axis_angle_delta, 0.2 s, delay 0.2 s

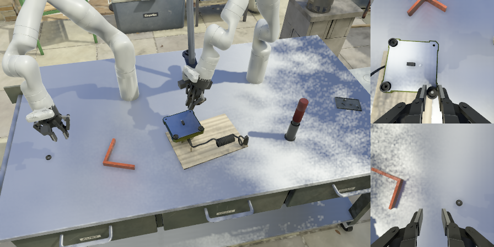R 399 -607 149, 11 11 -99, 2 -99 -11, 36. L 325 -76 148, 7 -34 -94, -97 -26 2, 22. Camera 1248 -285 1064, -66 13 -74, 20 98 0

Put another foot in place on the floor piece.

right position: -1.4 -7.0 -6.0; rotation: -0.22 -0.71 0.66 16.2
left position: -0.1 0.1 -1.7; rotation: 0.67 -0.63 -0.40 0.6; gripper: 1.6
